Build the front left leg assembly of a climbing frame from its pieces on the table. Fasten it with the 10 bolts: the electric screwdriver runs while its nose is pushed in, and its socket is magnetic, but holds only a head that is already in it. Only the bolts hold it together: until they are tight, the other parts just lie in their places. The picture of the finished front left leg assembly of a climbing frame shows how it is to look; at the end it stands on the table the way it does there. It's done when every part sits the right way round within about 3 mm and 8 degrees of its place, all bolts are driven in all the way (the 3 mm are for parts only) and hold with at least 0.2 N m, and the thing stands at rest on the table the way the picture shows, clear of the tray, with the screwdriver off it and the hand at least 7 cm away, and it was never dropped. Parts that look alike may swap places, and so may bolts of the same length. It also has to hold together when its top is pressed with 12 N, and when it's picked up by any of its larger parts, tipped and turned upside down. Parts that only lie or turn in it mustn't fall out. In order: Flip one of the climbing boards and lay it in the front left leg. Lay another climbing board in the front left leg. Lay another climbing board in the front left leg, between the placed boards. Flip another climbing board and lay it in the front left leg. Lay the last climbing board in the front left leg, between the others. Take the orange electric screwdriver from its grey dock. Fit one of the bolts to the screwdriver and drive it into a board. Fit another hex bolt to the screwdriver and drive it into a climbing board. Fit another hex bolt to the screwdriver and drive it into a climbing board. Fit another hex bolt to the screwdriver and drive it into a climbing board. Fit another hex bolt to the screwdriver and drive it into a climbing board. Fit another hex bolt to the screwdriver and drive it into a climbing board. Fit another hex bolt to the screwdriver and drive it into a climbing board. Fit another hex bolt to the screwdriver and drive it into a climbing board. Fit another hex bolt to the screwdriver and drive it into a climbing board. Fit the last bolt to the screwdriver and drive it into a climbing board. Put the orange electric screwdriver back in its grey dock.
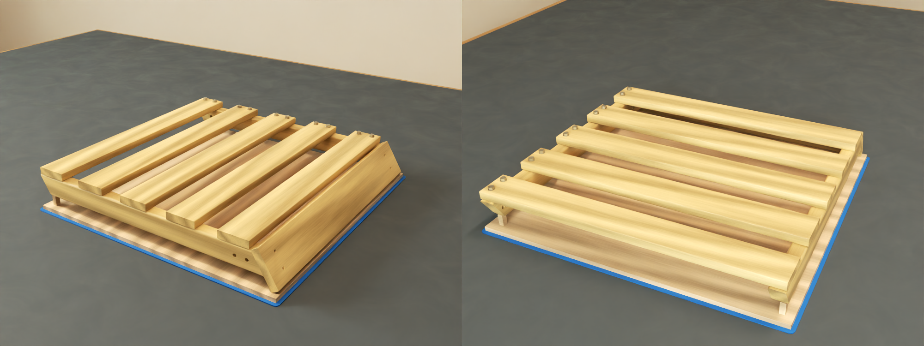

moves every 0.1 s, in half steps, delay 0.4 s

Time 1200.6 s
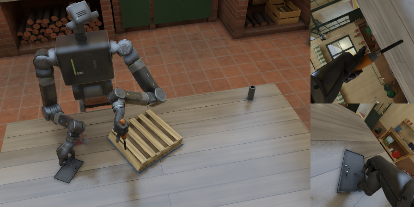C543 R365847508495600494430492429003t517534607i519560608m506543574r490540566l478539559e333823583 L462782496577533445561488578000t566404578i522470571m506472560r489473554l472461568e490803586

R503514495500478497500
R502512499502488499500
R500508500500496500500
hold
hold
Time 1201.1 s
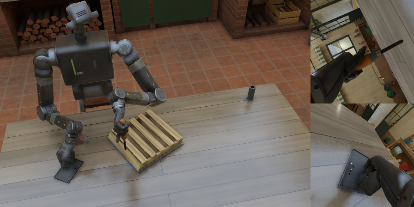C543 R366850506496600493449492414003t517534607i519560608m506543574r490540566l478539559e326822583 L462782495577533445561488578000t566404578i522470571m506472560r489473554l472461568e490803586

hold
hold
Ri499500499
hold
R498500501
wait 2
R500502500
hold
R498500501i500499500
Rt501503499i501497499m500500498r500500499l500500499
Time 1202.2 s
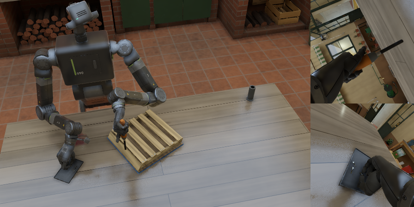C543 R367852506496600494452493413002t517535606i518560607m506543574r490540566l478539559e325822584 L462782496577533445561488578000t566404578i522470571m506472560r489473554l472461568e490803586

Rt501505498i501495498m500500497r500500497l501500497
Rt501506498i501495498m500500497
R500500500m500500497r500500497l501501498
R500500500i500498499m500500497r500500497l500500498
R500500500t499496502i499503502m500500502r500501503l500499503
R500502500t499494503i499504503m500500502l500498503
Ri499505503
Rt499496503i499503503m500500503r500500502l500500502
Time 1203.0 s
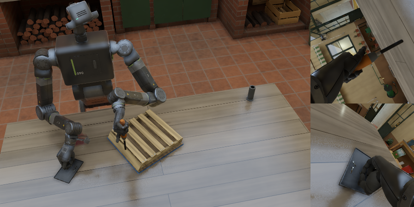C543 R366852506496600494452493413000t519540604i519555606m507543571r490540563l479540556e325822584 L462782496577533445561488578000t566404578i522470571m506472560r489473554l472461568e490803586

Rt500500501i500500501l500501501
R498502501t500503499i500497499m499500500r500500499l500501499
Rt501506498i501495498m500500497r500500497l501500497
Ri501495498l501500497
Rm500500497r500500497l501500497
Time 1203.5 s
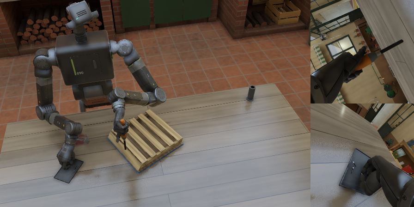C543 R367852506497600493452492413000t518537606i519557607m507543573r490541566l479538559e325822584 L462782496577533445561488578000t566404578i522470571m506472560r489473554l472461568e490803586

Rt500500501i500500501m500500497r500500497
Rt500499501m500500497l500500498
Rm500501498r499501498l500501499
Rt500501499i500498499
hold
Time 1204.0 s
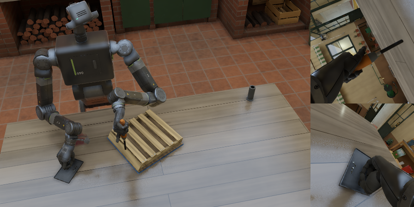C543 R366852506497600493452492413000t518541605i519554606m506543570r490540562l479539556e325822584 L462782496577533445561488578000t566404578i522470571m506472560r489473554l472461568e490803586

Rt500502499l500501500
Rt500503499i501497499m500500499r500501499l500501499
Rt500504499m500500498r500501498
Ri501496499r500501498l500500498
Rm500500498r500501498l500500498
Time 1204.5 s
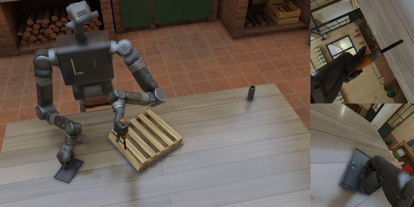C543 R367852506496600493452492413000t518540605i519554606m506544567r490541560l479540554e325822584 L462782496577533445561488578000t566404578i522470571m506472560r489473554l472461568e490803586

Rt500504498i500495498m500501498r500501498
Rm500501498r500501498l500501499
hold
R498500501i501496498
Rt500502500i500497499m500499501r500499501l501500501
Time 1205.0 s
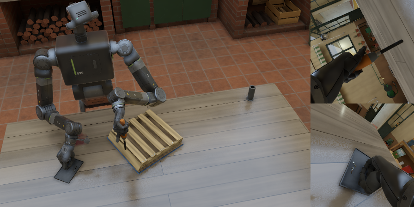C543 R366852506497600493452492413000t518541605i520554607m507544565r490543558l478541552e325822584 L462782496577533445561488578000t566404578i522470571m506472560r489473554l472461568e490803586

Rm500499502l501499502
Rm500499503r500499502
hold
hold
Rr500500501l500500501
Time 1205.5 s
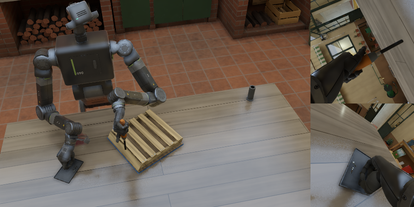C543 R367852506497600493452493413000t518541605i519554607m507545564r490543557l478542552e325822584 L462782496577533445561488578000t566404578i522470571m506472560r489473554l472461568e490803586

Rm500500501
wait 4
R498500501
R498496501
R498490501 L498494501
R497484500500498497500i501497498 L498488501
R497480497502488490500t501503499 L493486501
R498478494503476482500i501496498 L483492501500500503500
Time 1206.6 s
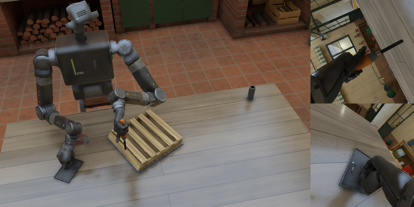C543 R367852506497600493452493413000t518541605i519554607m507544567r490542560l478541554e325822584 L462782496577533445561488578000t566404578i522470571m506472560r489473554l472461568e490803586

R495478491503464469500t501504498i501495497m500500499r500500499l500500499 L464514500499502506500
R493480488503454459500t501505498m500501498r500500498 L446540500498504510500
R493484488500452449500t501505497i501494497m500500497l500501498 L424552502493508521500
R494490489498456443500m500501497r500501498 L411546504491510533500
R494496489497464438500r500501498 L406538504488512540500
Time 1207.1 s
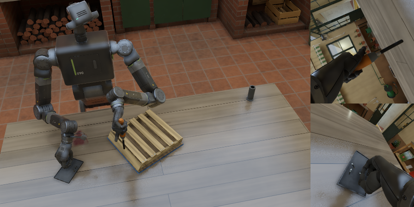C543 R366848505506600496462498408000t518541606i519554607m507544567r490542560l478541554e321821584 L460780496577533445561489578000t566404578i522470571m506472560r489473554l472461568e489803584

R494498489497472436500l500500499 L406532504488514543500
R497500490497478436500 L406536504487516544500
R495502491497484441500e466480502 L410542500485516542500
R494502489497488451500e495498507 L413556498487514541500
R497502493497492467500 L424570494488514540500
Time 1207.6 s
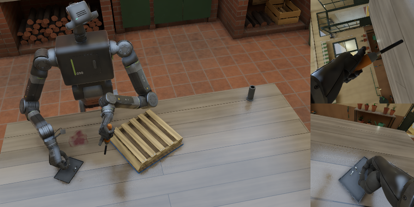C543 R366847501550586505501506400000t518541606i520553608m507545563r490543557l478542552e301815587 L439793496562546437567510573000t566404578i522470571m506472560r489473554l472461568e478812589

R502500496497496480500 L435578496489512537500
L448574496491510527500
L456558497494506518500e461514531
L468538495
L482520497500502503500
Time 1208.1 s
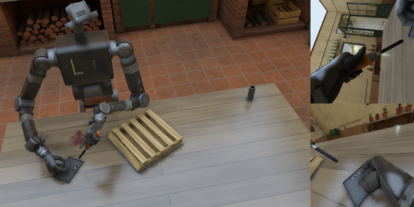C543 R366848499580559512515499401000t518541606i520553608m507545563r490543556l478542551e295811589 L415808494534556425566543562000t566404578i522470571m506472560r489473554l472461568e465820600

hold
hold
hold
hold
L500498500
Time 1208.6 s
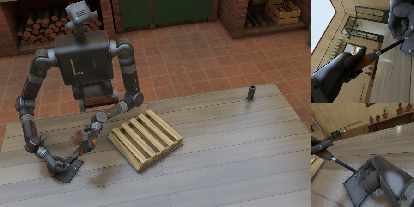C543 R366848499581557511515499401000t518541606i520553608m507545563r490543556l478542551e296812589 L406820493525556421563552558000t566404578i522470571m506472560r489473553l472461568e456824608

hold
Le520494487
Le545486467
Le562478453
Le563472447
Le560466444
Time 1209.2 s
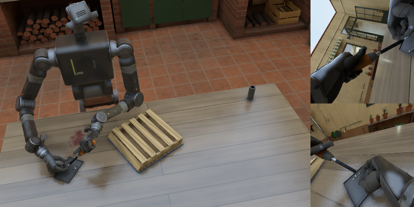C543 R366848499581557511515499401000t518541606i520553608m507545563r490543556l478542551e296812589 L406820493525556421563552558000t566404578i522470571m506472560r489473553l472461568e456824608

Le556462442
Le551460442
Le533470458
L503496500
hold
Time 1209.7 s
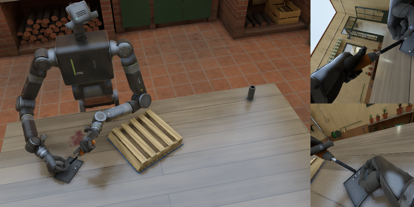C543 R367848499581557511515499401000t518541606i520553608m507545563r490543556l478542551e296812589 L406820493525556421563552557000t566404578i522470571m506472560r489473553l472461568e469818597

hold
hold
hold
hold
hold
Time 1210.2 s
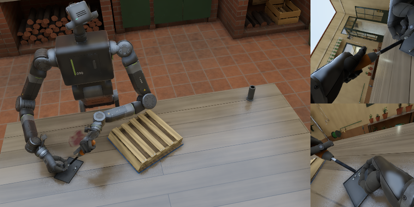C543 R366848499581557511515499401000t518541606i520553608m507545563r490543556l478542551e296812589 L406820493525556421563552558000t566404578i522470571m506472560r489473553l472461568e476812588

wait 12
Rt501506497
hold
hold
hold
hold
hold
L497498500
L496498498
L494500499
L494500499
R501496502 L493504501
L494504502
L497502503
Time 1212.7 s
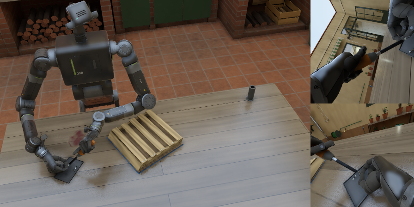C543 R366848499581557511515499401000t518541606i520553608m507545563r490543556l478542551e296812589 L405820493525556421563552558000t566404578i522470571m506472560r489473553l472461568e475812588

hold
hold
hold
hold
hold
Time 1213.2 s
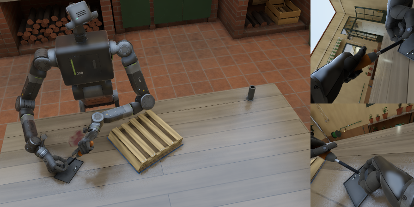C543 R366847499581557511515499401000t518541606i520553608m507545563r490543556l478542551e295812589 L404821493525556421563552558000t566404578i522470571m506472560r489473553l472461568e474813588

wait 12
L500498500
L498498501
hold
L503500503
hold
L503500500
L503498497
L502496499
L500494500
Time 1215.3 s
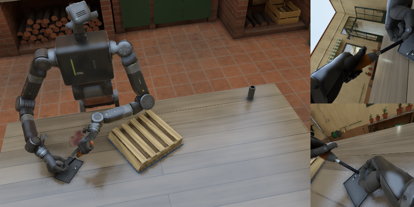C543 R366847499581557511515499401000t518541606i520553608m507545563r490543556l478542551e295812589 L404821493525556421563552558000t566404578i522470571m506472560r489473553l472461568e473813588

hold
L500496503
L501500504
hold
Rt502506497 L504500502
